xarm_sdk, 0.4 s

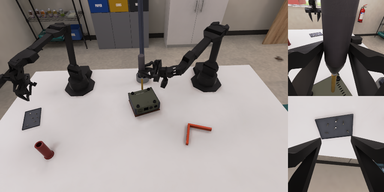R 335 -635 182, 6 -20 -98, 97 26 1, 48. L 261 -6 284, -22 -97 -12, -98 22 0, 35. Camera 974 6 810, -70 0 -71, 2 100 -2
right.set_servo_cartesian([334.5, -635.5, 182.2, 179.5, 12.2, 104.9])
right.set_gripper_position(621)
left.set_servo_cartesian([261.5, -6.0, 284.3, -179.0, -83.2, -103.7])
left.set_gripper_position(445)

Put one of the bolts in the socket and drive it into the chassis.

right.set_servo_cartesian([328.7, -653.4, 150.6, 179.3, 8.3, 97.4])
right.set_gripper_position(525)
left.set_servo_cartesian([261.5, -6.0, 284.3, -179.9, -83.1, -102.8])
left.set_gripper_position(317)
